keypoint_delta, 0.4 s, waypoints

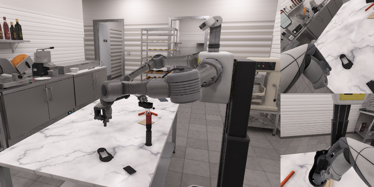R 27 459 1576, 35 83 44, 76 2 -65, 30, tips 13 19 134, 16 83 136, 7 47 80, -11 44 71. L -180 394 920, 0 100 0, 62 0 -79, 0, tips 22 -47 87, 19 -51 134, 7 -47 80, -11 -43 71. Base. Camera 1424, 0 24 97, 100 0 0

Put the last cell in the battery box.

R475484469477518480486516476t500499500i500501500m500500499r500500500 L500501500t500499500i499499501m500500499r500500500 B500500500
